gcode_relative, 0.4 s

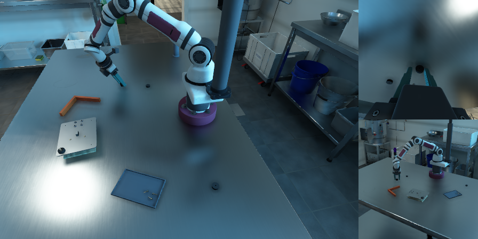R 336 -287 24, -32 -24 -91, 59 -81 1, 32. Camera 218 646 588, -15 -72 -68, -98 20 0

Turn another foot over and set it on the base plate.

G91 G1 X-4.6 Y-2.3 Z-0.2 A10.5 B-13.2 C-1.0 S32.2
